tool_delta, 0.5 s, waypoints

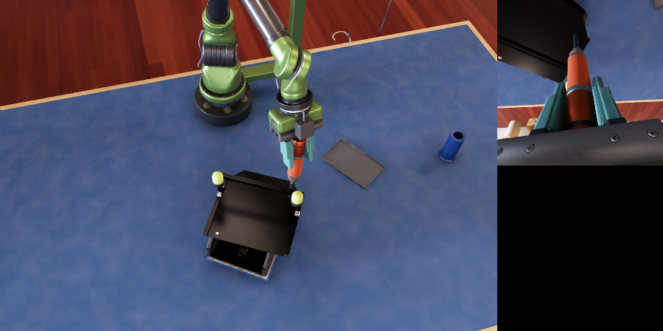R 103 819 592, 11 96 -26, 91 0 42, 35. Camera 1086, 0 82 57, 100 0 0

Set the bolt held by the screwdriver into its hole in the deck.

R499500498500500500466
